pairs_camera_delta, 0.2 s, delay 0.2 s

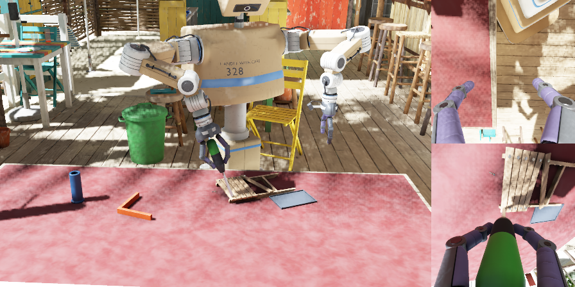R 12 68 1646, 34 92 21, 89 -38 25, 28, tips 0 -23 146, 0 22 146. L 455 -34 1906, 0 93 37, -1 -37 93, 100, tips 0 58 146, 0 -58 147. Base. Camera 828, 0 -93 -37

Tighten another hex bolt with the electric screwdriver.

R: position x=+25 y=-9 z=-9 rotation rx=+4.1 ry=-3.2 rz=+8.2 grip=-15 thumb thumb_x=+0 thumb_y=+27 thumb_z=-12 index index_x=+0 index_y=-38 index_z=-20 | L: position x=+0 y=-1 z=+0 grip=+1 thumb thumb_x=+0 thumb_y=+0 thumb_z=+0 index index_x=+0 index_y=+0 index_z=+0 | base forward=+0 left=+0 turn_left=+0.0
